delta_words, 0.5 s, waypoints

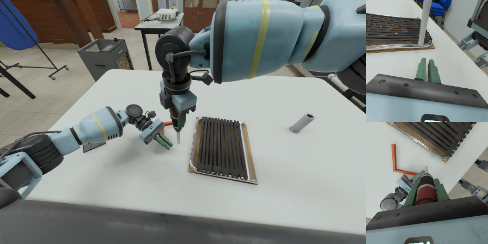R -19 301 265, -4 100 -2, 55 0 -83, 37. L -61 475 267, 75 40 -52, -57 -1 -82, 8. Base. Head 5 50. Camera 523, 0 76 65, 100 0 0

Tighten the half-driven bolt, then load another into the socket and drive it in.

R right 162 down 12 away 83 ccw 16 close 12 L left 186 away 12 tipaway 15 cw 27 tipleft 12 open 1 B500500500
